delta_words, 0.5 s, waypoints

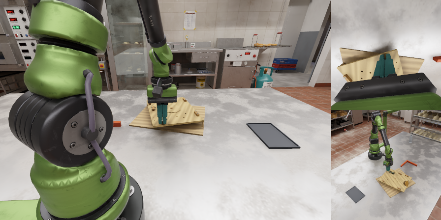R -14 264 482, -1 100 0, -100 -1 -8, 5. Camera 314, -1 43 90, 100 1 0

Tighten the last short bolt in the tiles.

R right 0 tipaway 0 open 1
